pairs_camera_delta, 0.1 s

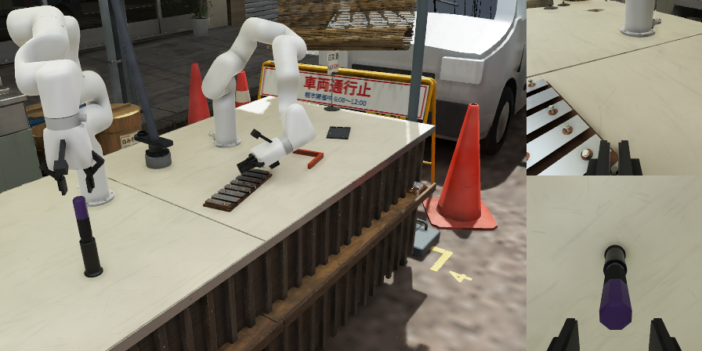R -455 20 1211, 3 91 41, -99 9 -11, 54. L -65 -34 1780, -87 47 -15, -36 -37 86, 6. Camera 757, -3 -91 -41

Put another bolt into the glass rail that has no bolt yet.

R: position x=+0 y=+0 z=+0 | L: position x=+0 y=+1 z=+0 rotation rx=+0.1 ry=-0.1 rz=-0.1 grip=-6
